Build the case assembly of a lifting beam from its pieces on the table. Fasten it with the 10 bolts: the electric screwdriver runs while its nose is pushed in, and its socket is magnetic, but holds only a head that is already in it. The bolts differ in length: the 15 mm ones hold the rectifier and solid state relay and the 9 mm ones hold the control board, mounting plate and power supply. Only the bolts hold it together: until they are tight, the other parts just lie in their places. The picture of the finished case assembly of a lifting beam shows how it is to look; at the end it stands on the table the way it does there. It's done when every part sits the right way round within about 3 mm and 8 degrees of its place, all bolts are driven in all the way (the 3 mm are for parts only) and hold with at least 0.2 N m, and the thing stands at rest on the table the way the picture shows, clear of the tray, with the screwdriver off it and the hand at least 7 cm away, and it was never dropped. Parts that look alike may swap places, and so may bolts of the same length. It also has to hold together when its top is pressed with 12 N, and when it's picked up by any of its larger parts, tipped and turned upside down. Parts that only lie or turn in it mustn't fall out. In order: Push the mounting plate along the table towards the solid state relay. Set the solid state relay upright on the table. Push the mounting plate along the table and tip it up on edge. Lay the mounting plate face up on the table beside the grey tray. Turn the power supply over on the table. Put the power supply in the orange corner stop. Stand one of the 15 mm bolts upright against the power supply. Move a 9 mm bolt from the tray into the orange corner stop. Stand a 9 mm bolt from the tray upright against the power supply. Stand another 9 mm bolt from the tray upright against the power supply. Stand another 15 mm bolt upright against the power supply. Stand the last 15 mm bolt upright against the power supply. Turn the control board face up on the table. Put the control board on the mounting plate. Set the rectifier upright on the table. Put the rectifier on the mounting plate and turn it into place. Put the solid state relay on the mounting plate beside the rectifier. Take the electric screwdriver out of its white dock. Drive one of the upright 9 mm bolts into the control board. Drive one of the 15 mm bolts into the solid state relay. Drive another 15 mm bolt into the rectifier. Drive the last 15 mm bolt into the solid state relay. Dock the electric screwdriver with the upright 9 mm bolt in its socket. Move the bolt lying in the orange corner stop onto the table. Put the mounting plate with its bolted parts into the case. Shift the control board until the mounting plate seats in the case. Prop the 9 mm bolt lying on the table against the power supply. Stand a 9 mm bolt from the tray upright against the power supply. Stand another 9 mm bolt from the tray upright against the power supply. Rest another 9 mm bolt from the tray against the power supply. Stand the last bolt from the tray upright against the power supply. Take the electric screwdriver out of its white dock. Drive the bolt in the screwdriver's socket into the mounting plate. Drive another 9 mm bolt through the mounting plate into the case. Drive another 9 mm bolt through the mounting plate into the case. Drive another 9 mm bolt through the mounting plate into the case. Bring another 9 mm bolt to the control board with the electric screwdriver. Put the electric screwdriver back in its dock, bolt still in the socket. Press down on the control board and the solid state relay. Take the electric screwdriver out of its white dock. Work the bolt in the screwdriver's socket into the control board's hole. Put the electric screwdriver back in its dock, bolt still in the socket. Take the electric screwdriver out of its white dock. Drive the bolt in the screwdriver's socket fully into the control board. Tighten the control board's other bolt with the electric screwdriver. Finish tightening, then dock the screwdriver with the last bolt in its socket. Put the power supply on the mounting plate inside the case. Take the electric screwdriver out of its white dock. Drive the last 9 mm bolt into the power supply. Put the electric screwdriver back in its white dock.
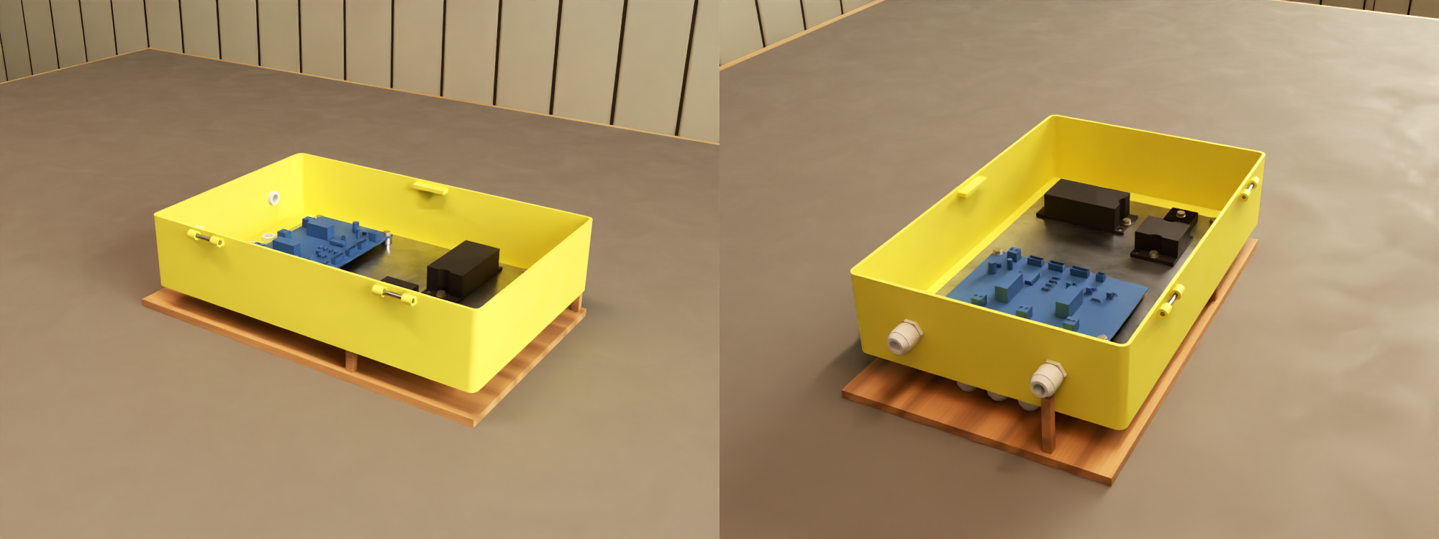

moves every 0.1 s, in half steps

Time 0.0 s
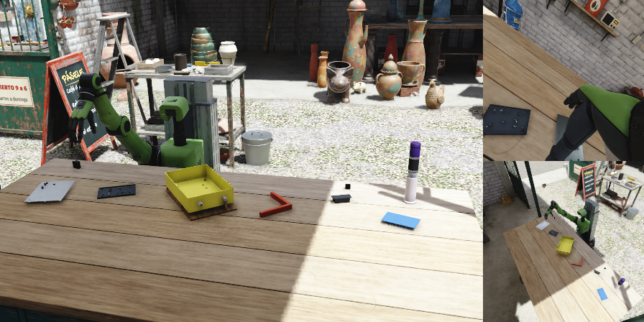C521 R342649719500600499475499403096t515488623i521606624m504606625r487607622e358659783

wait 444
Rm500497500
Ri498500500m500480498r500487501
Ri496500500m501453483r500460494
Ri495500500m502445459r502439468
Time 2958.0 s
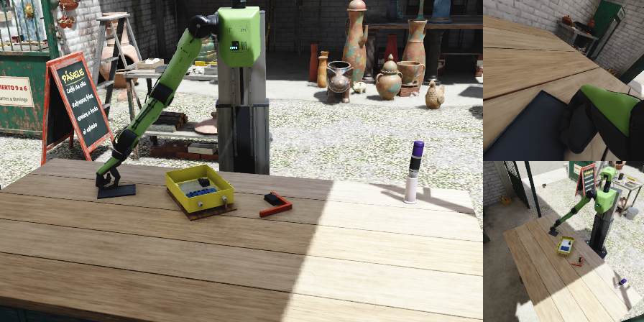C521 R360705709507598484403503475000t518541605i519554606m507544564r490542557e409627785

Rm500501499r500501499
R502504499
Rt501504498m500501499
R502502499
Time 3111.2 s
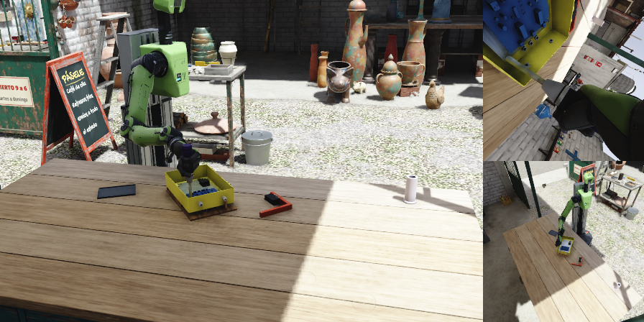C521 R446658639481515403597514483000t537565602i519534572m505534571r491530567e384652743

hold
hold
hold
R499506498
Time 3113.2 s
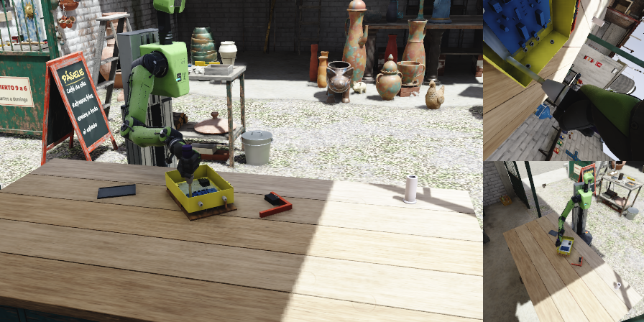C521 R446658639481515403597514483000t537565602i519534572m505534571r491530567e384652743

hold
hold
Rr499511483
hold
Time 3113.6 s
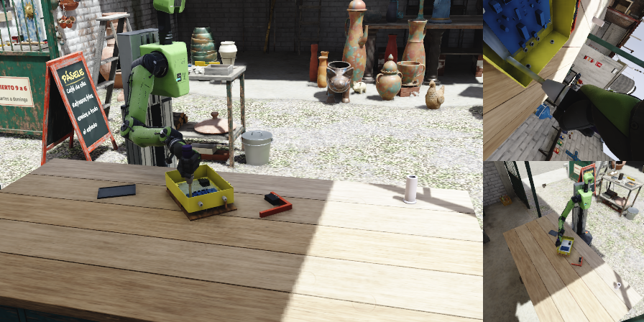C521 R446658639481515403597514483000t537565602i519534572m505534571r491530567e384652743

hold
hold
hold
hold
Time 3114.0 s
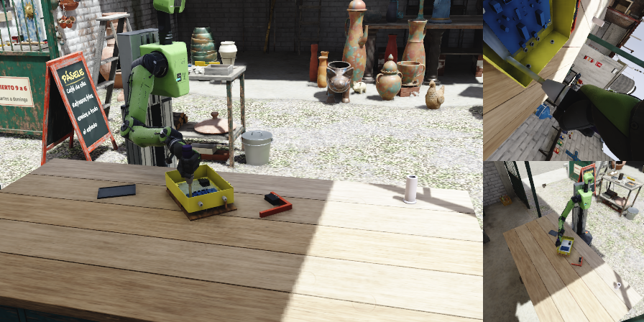C521 R446658639481515403597514483000t537565602i519534572m505534571r491530567e384652743

hold
hold
hold
Rt497507496
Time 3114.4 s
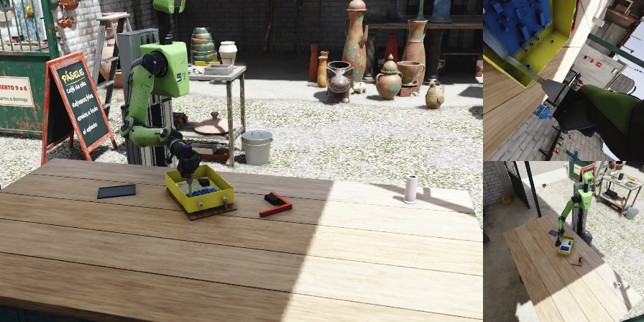C521 R446658639481515403597514483000t537565602i519534572m505534571r491530567e384652743

hold
hold
hold
hold
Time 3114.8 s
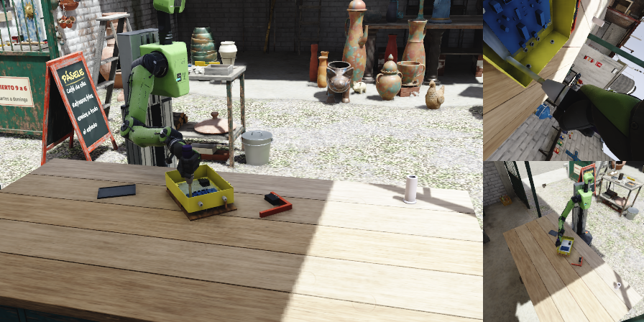C521 R446658639481515403597514483000t537565602i519534572m505534571r491530567e384652743

hold
R499504498
Rr498510483
hold
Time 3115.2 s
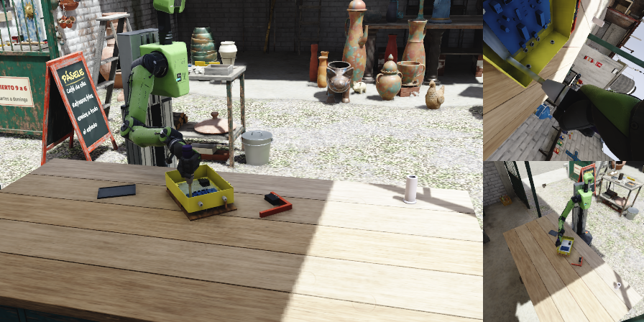C521 R446658639481515403597514483000t537565602i519534572m505534571r491530567e384652743

hold
hold
hold
Rr499511483
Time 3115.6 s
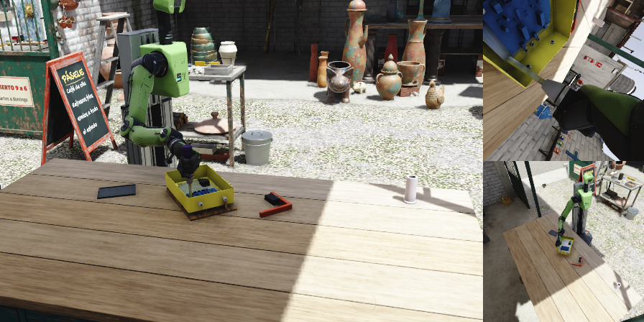C521 R446659639481515403597514483000t537565602i519534572m505534571r491530567e384652743

R499506498
hold
Rr500511483
hold
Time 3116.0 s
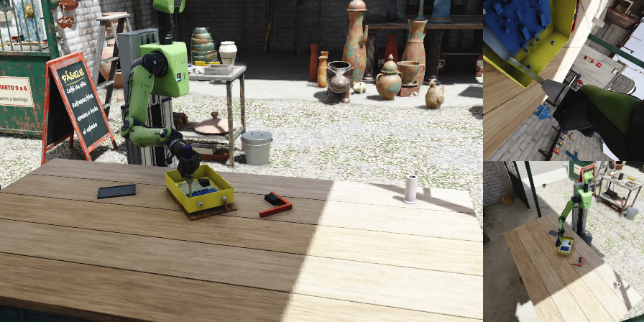C521 R446659639481515403597515483000t537565602i519534572m505534571r491530567e384652743

Rm500509485
hold
hold
hold
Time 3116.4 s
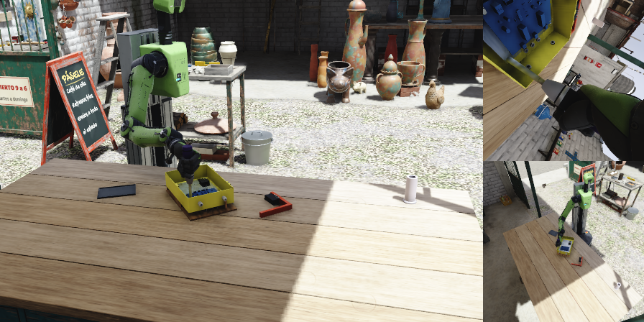C521 R446659639481515403598515483000t536565602i519535573m505534571r491530567e384653743

R498506496
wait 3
R498506496
hold
hold
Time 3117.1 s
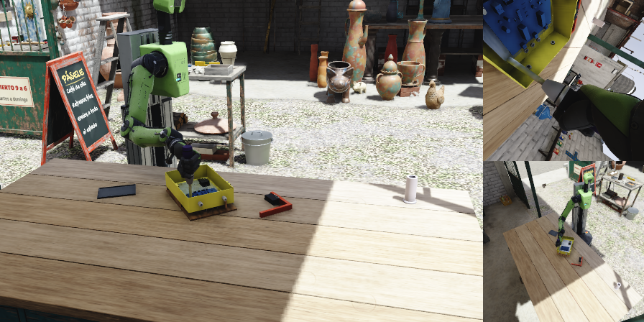C521 R446659639481515403598515483000t536565602i519535573m505534571r491530567e384653743

hold
R498508496
Ri502510482
Rr499510483
hold
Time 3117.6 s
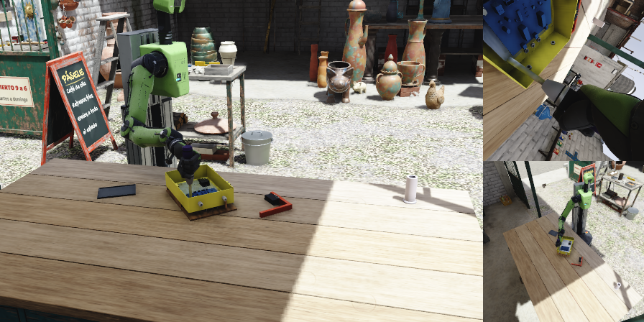C521 R446659639481515403598515483000t536565602i519534572m505534571r491530567e384653743

hold
hold
hold
R499502498
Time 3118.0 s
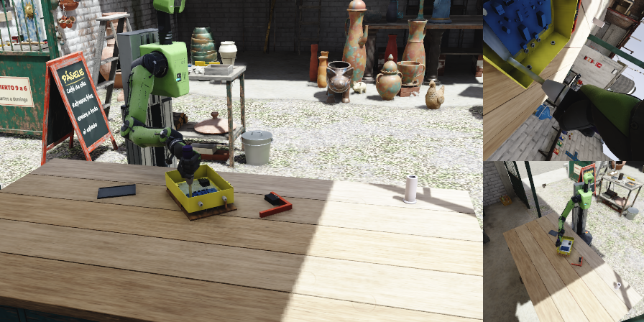C521 R446659639481515403598515483000t536565602i519534572m505534571r491530567e384653743

R499498498
R500496500
R501496502i503511482
hold
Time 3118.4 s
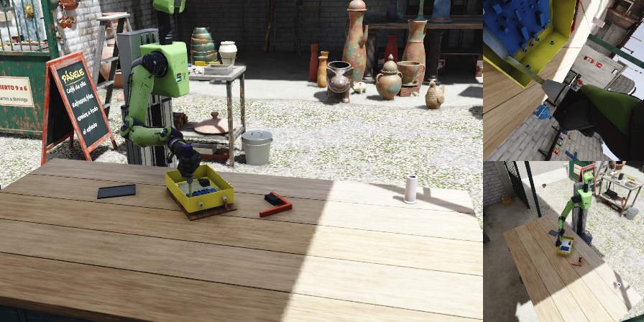C521 R446658639481514403597515483000t537565602i520534572m505534571r491530567e384652743

Rm501508484
hold
hold
Rt498507496
hold
hold
Rm500509484
hold
hold
Rt497508495
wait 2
R502498504i502511482
R500496504
R500492504m499508484
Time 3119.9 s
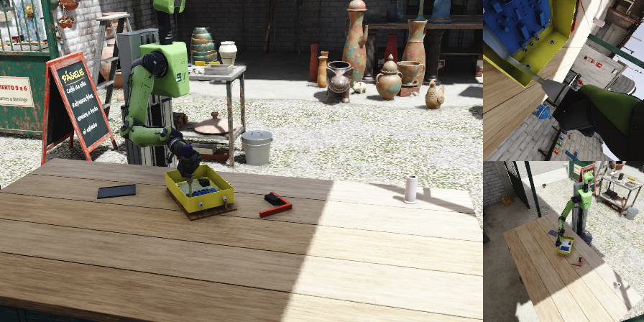C521 R446658639481514403597515483000t537565602i520534572m506534571r491530567e383652743

R500488504
R501482506502502499500
R501486506503502501500
R503490505
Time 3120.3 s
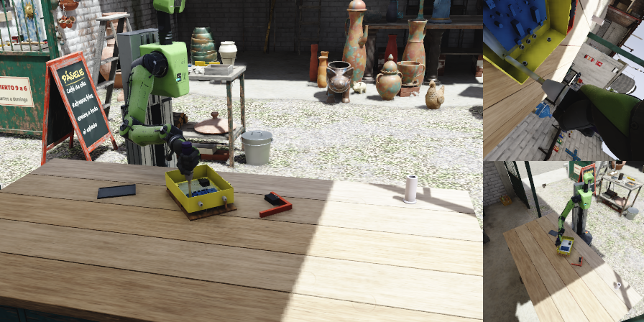C521 R446655639480514403597515482000t537565602i520534572m505534571r491530567e383652742

hold
hold
hold
Rm500509484
hold
hold
Rt496508496
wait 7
Rt497508494
hold
hold
Rt497508495m501509484
hold
hold
hold
hold
Rt497507496
Rm500509484
hold
hold
Ri502511483
hold
hold
hold
Rm499509485
hold
hold
hold
hold
hold
Rt498508496
hold
Rm500508484
hold
hold
hold
hold
Rt497508494
hold
Rm501509484
Rt497508495
hold
hold
hold
hold
Rt497507496
Rm500509484
hold
hold
hold
hold
hold
hold
Rm499509484
R502498504502500499500
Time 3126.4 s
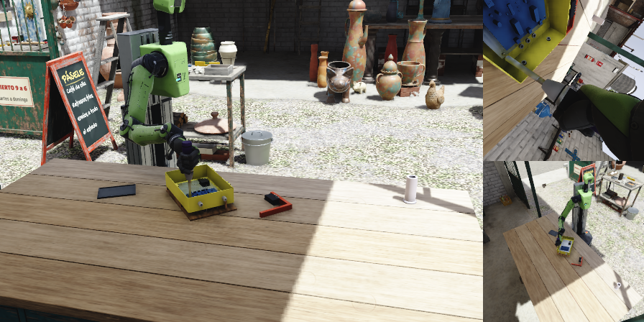C521 R446655639479514403597515482000t537565601i519535572m505534571r491530567e383651742

R500492504
R500482504502502499500
R500472504502504499500
R502464504502504499500
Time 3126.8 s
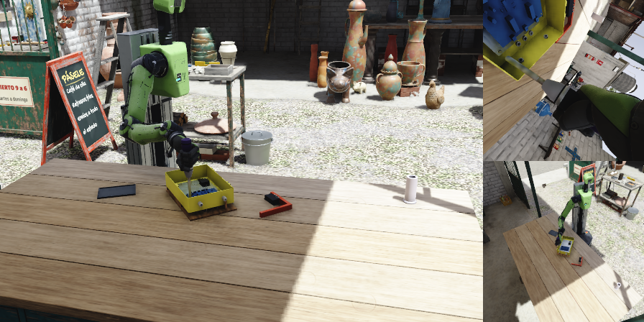C521 R445651639478514404597515480000t537565601i519535572m505534571r491530567e383651742

R501452506502506499500
R500444504503508501500m500509484
R498440505503508501500
R500446504502508499500
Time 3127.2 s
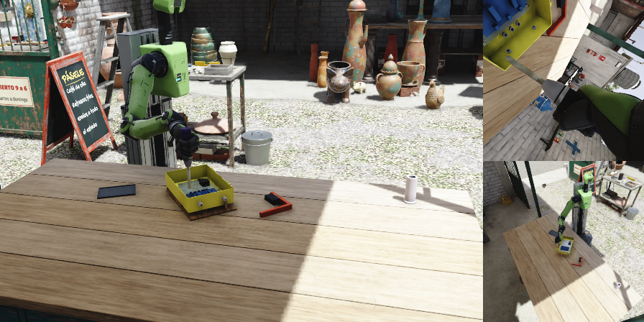C521 R445641639473514405596515475000t537565601i519535572m505534571r491530567e385648739

R500454504502506499500
R500464504502504499500
R502480504
hold
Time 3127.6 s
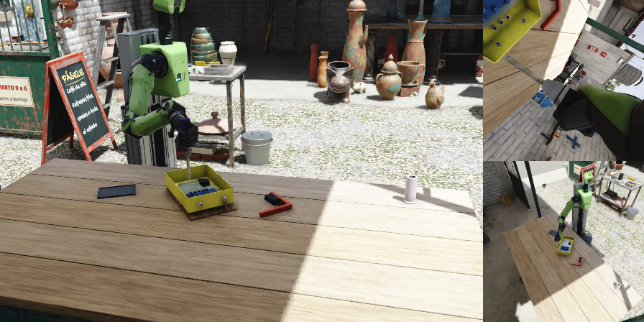C521 R444633640470514406595515472000t537565601i519535572m505534571r491530567e387646738

R501500502
Rm501509484
hold
R506500504 B500500503
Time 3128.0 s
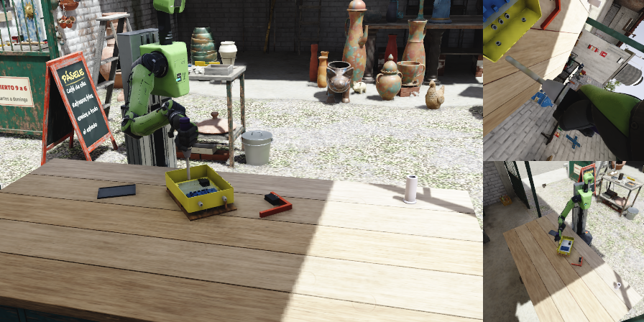C521 R444634640469514406595515471000t537565601i519535572m506534571r491530567e386645738

R519500507502498499500 B500500512
R545498512502492499500r499510482 B500500528
R578496521503488501500 B500500545
R599496533503484501500 B500500559
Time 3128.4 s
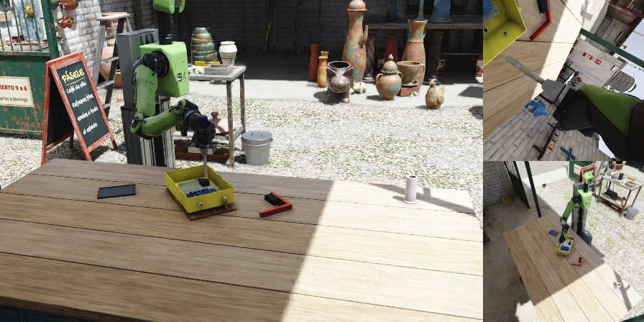C521 R466634645480515403597515483000t537565601i519534572m506534571r491530567e401647739

R598496538504484498500m500509484 B500500568
R577496537502486499500 B500500573
R551496529502490499500 B500500573
R524500518 B500500568
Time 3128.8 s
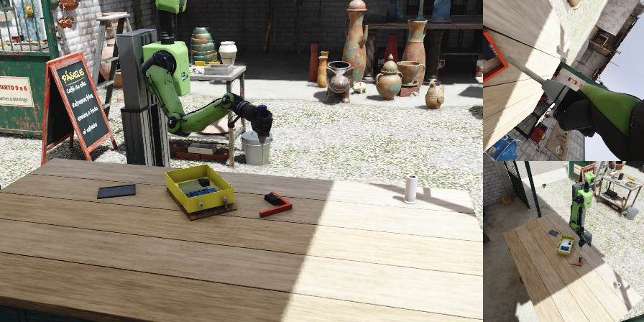C521 R522633673510515402598515512000t537566601i519534572m506534571r491529567e436648747

R496500502502500499500 B500500559
R471502485502506499500 B500500547
R448500465502510499500r500511483 B500500531
R431500448500514500500 B500500514
